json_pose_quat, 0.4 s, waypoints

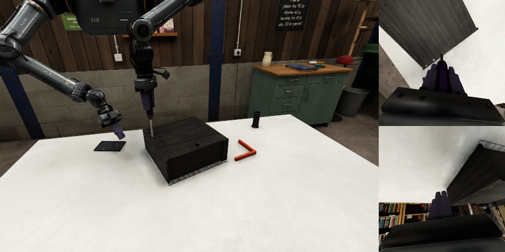R 405 -29 148, 56 39 -73, -58 82 -1, 2. L 451 112 297, 0 0 -100, 82 -58 0, 27. Base. Camera 1208 74 581, -85 24 -46, 28 96 -2
{"right": {"position": [0.405, -0.029, 0.148], "rotation": [0.348, -0.283, 0.887, 0.107], "gripper": 0.002}, "left": {"position": [0.451, 0.112, 0.297], "rotation": [0.000, 0.888, 0.460, 0.002], "gripper": 0.027}, "base": [0.000, 0.000, 0.000]}

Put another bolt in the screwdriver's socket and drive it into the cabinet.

{"right": {"gripper": 0.000}, "left": {"position": [0.451, 0.112, 0.312], "rotation": [0.000, 0.888, 0.461, 0.001], "gripper": 0.000}}
